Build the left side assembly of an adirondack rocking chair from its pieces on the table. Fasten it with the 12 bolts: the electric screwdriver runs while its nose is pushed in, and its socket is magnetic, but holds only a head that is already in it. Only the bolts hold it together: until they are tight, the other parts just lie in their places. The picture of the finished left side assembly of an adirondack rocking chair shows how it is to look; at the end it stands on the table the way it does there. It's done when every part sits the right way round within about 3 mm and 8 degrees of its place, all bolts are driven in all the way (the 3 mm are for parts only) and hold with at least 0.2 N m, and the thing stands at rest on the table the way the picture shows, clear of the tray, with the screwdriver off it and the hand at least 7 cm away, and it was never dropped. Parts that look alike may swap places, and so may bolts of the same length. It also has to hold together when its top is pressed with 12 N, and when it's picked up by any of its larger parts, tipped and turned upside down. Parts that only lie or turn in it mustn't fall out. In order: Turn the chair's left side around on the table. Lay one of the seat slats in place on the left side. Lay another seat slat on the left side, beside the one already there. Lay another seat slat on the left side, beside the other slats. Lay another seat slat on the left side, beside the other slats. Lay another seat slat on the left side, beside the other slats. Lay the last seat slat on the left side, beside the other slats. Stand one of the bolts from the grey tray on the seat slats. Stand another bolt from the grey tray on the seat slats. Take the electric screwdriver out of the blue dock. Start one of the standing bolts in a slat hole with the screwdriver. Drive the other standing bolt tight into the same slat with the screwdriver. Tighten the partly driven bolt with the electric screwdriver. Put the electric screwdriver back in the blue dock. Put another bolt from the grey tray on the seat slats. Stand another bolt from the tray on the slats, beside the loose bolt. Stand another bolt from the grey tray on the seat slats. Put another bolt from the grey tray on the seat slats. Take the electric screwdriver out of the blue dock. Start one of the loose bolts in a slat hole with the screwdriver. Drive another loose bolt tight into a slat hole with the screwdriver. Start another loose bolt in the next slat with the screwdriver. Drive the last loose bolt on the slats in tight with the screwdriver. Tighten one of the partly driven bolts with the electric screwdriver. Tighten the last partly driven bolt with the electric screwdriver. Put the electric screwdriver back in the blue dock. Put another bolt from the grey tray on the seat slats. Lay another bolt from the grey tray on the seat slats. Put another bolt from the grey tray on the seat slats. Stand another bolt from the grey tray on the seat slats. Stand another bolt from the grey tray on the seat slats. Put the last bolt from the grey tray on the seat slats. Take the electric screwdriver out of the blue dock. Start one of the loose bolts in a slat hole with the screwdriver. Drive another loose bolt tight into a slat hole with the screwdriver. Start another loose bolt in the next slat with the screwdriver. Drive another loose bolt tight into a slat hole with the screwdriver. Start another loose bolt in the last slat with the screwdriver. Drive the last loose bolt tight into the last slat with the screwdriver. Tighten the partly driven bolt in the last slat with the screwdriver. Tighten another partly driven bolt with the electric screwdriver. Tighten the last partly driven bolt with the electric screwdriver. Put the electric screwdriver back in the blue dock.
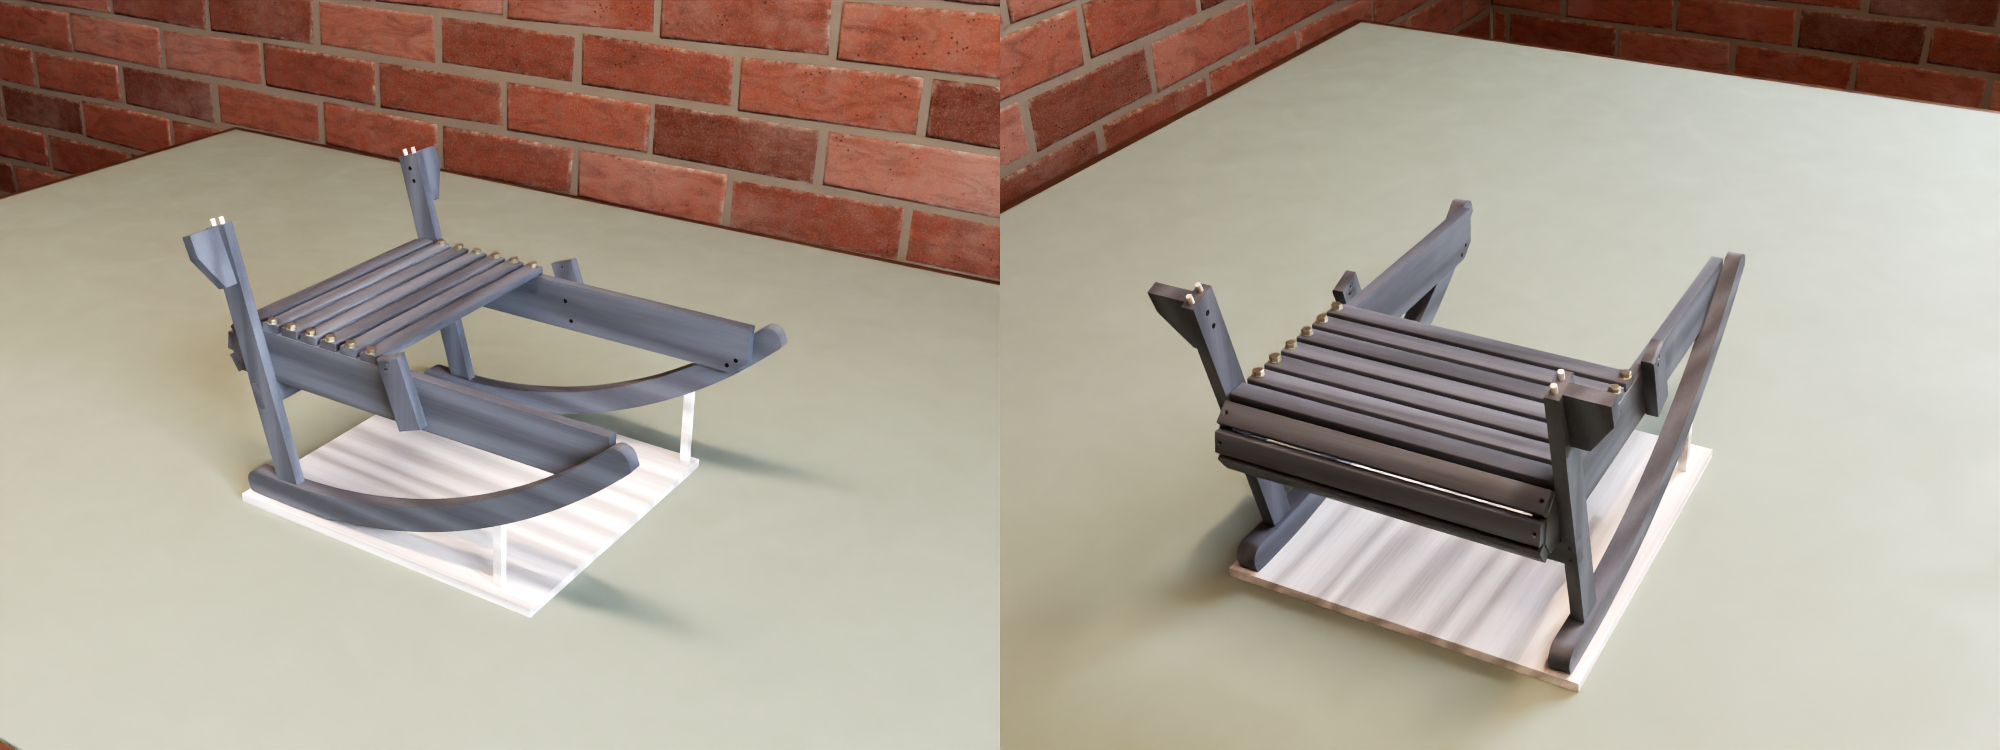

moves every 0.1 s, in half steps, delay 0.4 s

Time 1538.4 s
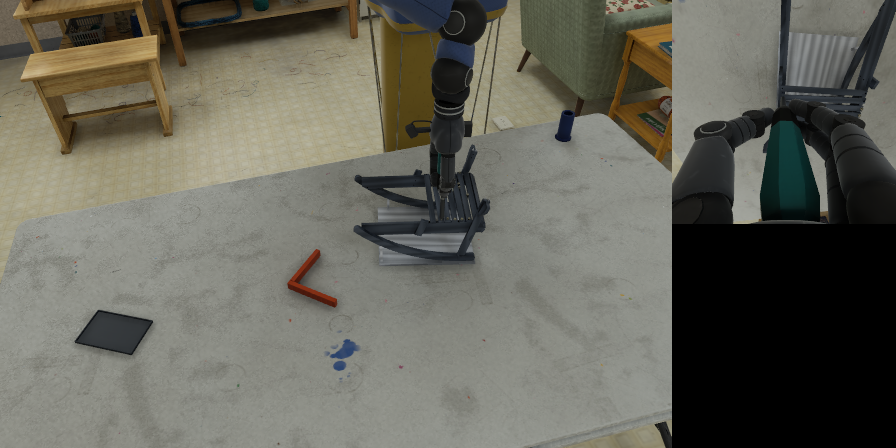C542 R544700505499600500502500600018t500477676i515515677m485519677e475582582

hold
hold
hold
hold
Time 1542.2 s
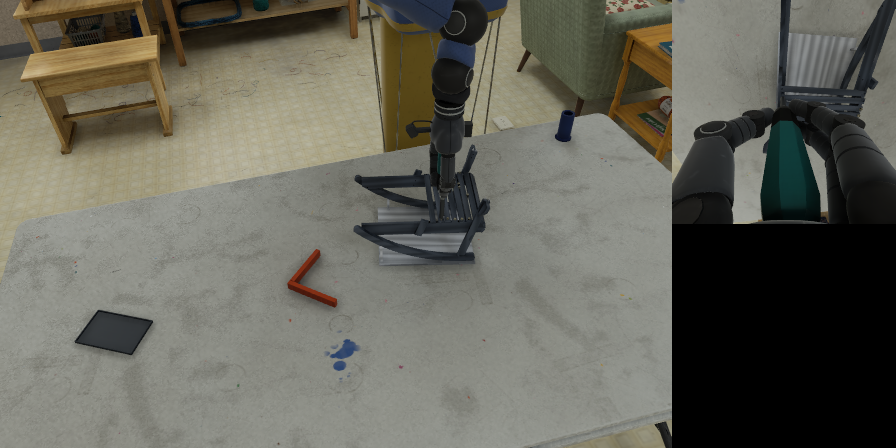C542 R544700505499600501502499600018t500477676i515515677m485519677e475582582

R501498501
R503498503
hold
hold
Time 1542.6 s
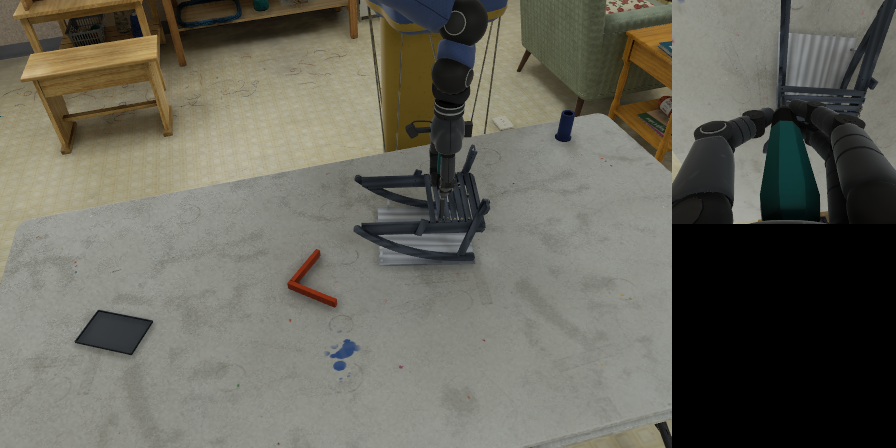C542 R544700505499600501502499600018t500477676i515515677m485519677e475583582

hold
R502498504
hold
R500498503
hold
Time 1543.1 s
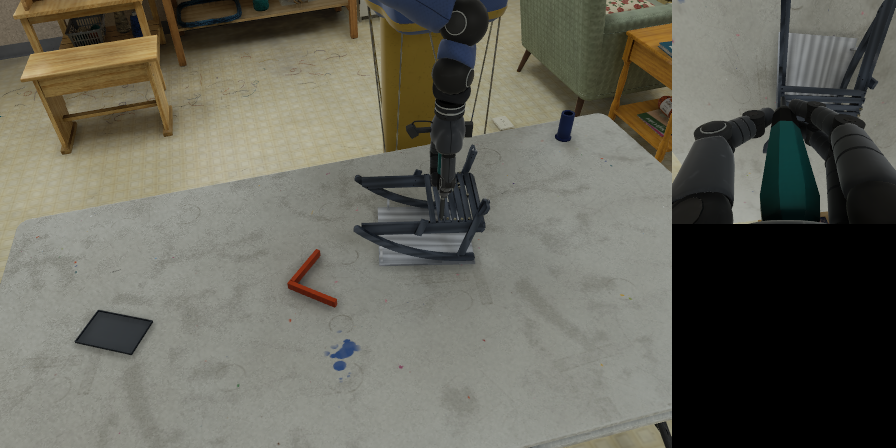C542 R544700505499600501502499600017t500477676i515515677m485519677e476583582

hold
hold
hold
hold
hold
